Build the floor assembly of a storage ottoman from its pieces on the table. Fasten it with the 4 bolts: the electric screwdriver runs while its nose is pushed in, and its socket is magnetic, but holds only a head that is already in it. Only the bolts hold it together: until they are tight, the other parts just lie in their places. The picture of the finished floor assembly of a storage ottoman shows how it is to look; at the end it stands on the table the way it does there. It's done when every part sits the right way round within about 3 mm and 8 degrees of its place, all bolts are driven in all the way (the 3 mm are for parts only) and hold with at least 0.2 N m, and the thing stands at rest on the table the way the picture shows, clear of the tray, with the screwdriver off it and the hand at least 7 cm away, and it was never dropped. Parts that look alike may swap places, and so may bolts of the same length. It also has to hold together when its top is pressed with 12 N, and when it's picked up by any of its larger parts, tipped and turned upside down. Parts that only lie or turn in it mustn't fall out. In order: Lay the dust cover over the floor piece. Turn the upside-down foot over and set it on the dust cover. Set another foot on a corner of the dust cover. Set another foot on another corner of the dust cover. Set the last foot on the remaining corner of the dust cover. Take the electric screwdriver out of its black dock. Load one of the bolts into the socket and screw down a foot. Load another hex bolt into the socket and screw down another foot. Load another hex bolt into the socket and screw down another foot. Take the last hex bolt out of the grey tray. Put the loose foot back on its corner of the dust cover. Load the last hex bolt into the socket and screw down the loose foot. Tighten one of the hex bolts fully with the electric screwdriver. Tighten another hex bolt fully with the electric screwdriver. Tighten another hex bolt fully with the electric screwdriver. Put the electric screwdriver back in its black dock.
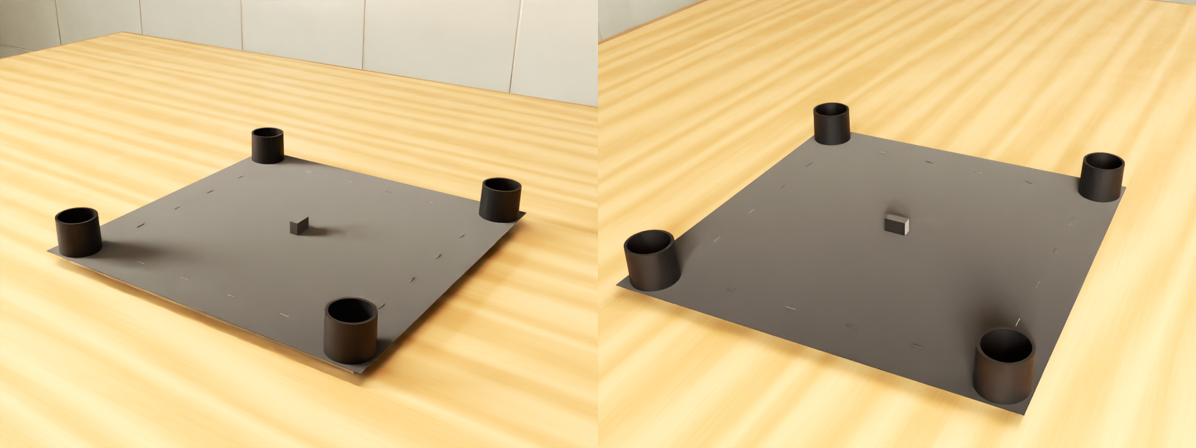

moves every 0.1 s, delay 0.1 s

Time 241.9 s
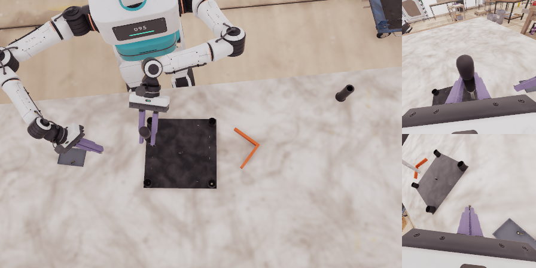C575 R393826322562578488429548448003e312768393 L447778316488557419401500515029e523750401

R537494503479483482500
R537494502478484483500
R536493502477486483500
R536493503476487483500
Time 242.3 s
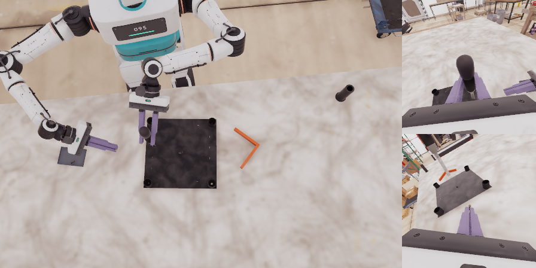C575 R409824323582555485458541419003e311776394 L447778316488557419401500515029e523750401

R537493503474489483500
R540493502474491484500
R546493501477492485500e518530485
R550494499481493488500
